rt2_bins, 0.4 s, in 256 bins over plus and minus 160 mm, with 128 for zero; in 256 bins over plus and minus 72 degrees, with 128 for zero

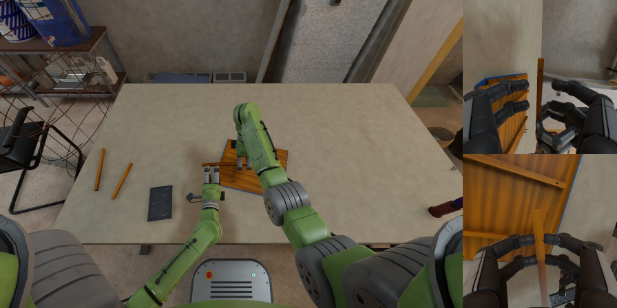R 521 -50 857, -19 0 -98, -98 0 19, 8, tips 18 -12 130, 18 12 130, -18 14 130, -18 -11 130. L 485 73 875, 98 0 -18, 18 0 98, 31, tips 18 24 131, 18 -23 130, -18 -24 130, -18 24 130. Base. Head 0 56. Camera 104 1 1563, 56 0 -83, 0 -100 0

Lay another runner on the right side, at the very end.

0 128 128 128 128 128 128 255 128 128 128 128 128 128 128 128 128 128 128 128 142 118 125 128 128 128 192 128 128 128 128 128 128 128 128 128 128 128 128 128 128 128 128 128
